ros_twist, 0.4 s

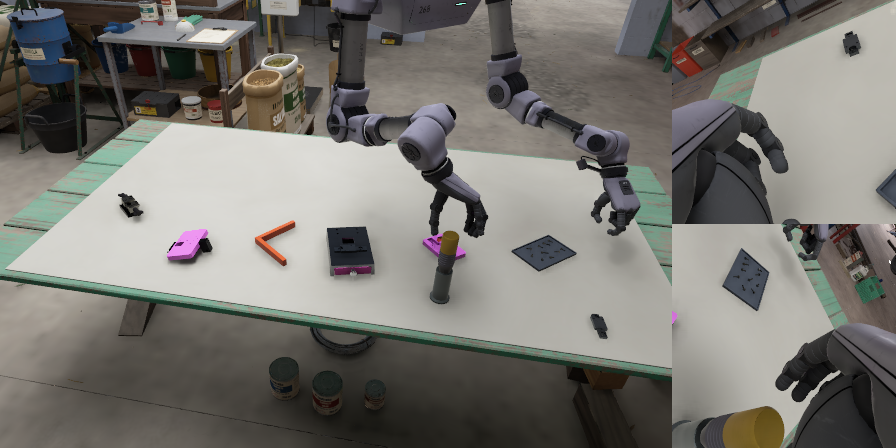R 423 -238 204, 19 -18 -97, 39 92 -9, 66, tips 15 7 125, 24 87 125, 5 87 125, -14 88 122, -36 86 110. L 530 252 75, -3 -7 -100, -95 32 0, 22, tips 16 -21 108, 23 -72 110, 5 -43 74, -11 -40 66, -27 -38 60. Base. Camera 989 -946 827, -67 47 -58, 56 83 1

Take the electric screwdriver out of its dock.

right_twist: {linear: {x: 0.005, y: -0.003, z: -0.119}, angular: {x: 0.03, y: 0.01, z: 0.00}}
right_gripper: {position: 0.066}
right_thumb: {thumb_x: 0.000, thumb_y: 0.000, thumb_z: 0.000}
right_index: {index_x: 0.000, index_y: 0.000, index_z: 0.000}
right_middle: {middle_x: 0.000, middle_y: 0.000, middle_z: 0.000}
right_ring: {ring_x: 0.000, ring_y: 0.000, ring_z: 0.000}
right_little: {little_x: 0.000, little_y: 0.000, little_z: 0.000}
left_twist: {linear: {x: 0.000, y: 0.000, z: 0.000}, angular: {x: 0.00, y: 0.00, z: 0.00}}
left_gripper: {position: 0.022}
left_thumb: {thumb_x: 0.000, thumb_y: 0.000, thumb_z: 0.000}
left_index: {index_x: 0.000, index_y: 0.000, index_z: 0.000}
left_middle: {middle_x: 0.000, middle_y: 0.000, middle_z: 0.000}
left_ring: {ring_x: 0.000, ring_y: 0.000, ring_z: 0.000}
left_little: {little_x: 0.000, little_y: 0.000, little_z: 0.000}
cmd_vel: {linear: {x: 0.000, y: 0.000}, angular: {z: 0.000}}
